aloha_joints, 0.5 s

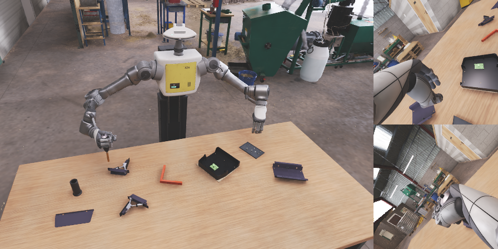R joints -6 63 17 103 133 -33 27, 585 -472 1079, 35 94 1, 94 -35 0, 0, tips 22 61 117, 21 37 77, 6 37 76, -10 33 70. L joints 29 52 -10 121 59 -89 18, 612 326 1017, 0 0 -100, -90 43 0, 22, tips 15 -32 134, 25 -70 135, 7 -70 135, -12 -70 132. Torso joints 731. Base. Camera 1618 -445 1892, -77 26 -58, 29 96 4
[0.507, 0.915, -0.168, 2.114, 1.023, -1.545, 0.308, 0.21, 0.015, -0.032, 0.134, 0.025, -0.070, 0.135, 0.007, -0.070, 0.135, -0.012, -0.070, 0.132, -0.112, 1.097, 0.294, 1.801, 2.314, -0.579, 0.470, 0.00, 0.022, 0.061, 0.117, 0.021, 0.037, 0.077, 0.006, 0.037, 0.076, -0.010, 0.033, 0.070, 0.731, 0.000, 0.000, 0.000]

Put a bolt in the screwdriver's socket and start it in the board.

[0.508, 0.915, -0.169, 2.115, 1.023, -1.545, 0.310, 0.21, 0.016, -0.031, 0.134, 0.025, -0.070, 0.135, 0.007, -0.069, 0.135, -0.012, -0.070, 0.132, -0.113, 1.103, 0.293, 1.802, 2.312, -0.577, 0.472, 0.00, 0.024, 0.071, 0.111, 0.021, 0.049, 0.058, 0.006, 0.047, 0.060, -0.010, 0.045, 0.055, 0.731, -0.031, 0.147, 0.001]
